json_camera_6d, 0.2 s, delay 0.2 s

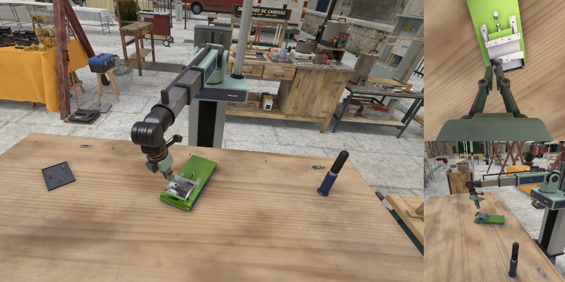R -159 128 784, 11 65 75, 82 37 -44, 6. Base. Camera 686, 8 -82 -57
{"arm": {"position": [-0.159, 0.128, 0.784], "rotation": [0.565, -0.664, 0.490, 0.819, 0.374, -0.436], "gripper": 0.006}, "base": [0.000, 0.000, 0.000]}

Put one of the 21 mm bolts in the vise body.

{"arm": {"position": [-0.142, 0.151, 0.796], "rotation": [0.533, -0.703, 0.471, 0.838, 0.359, -0.412], "gripper": 0.000}, "base": [0.000, 0.000, 0.000]}
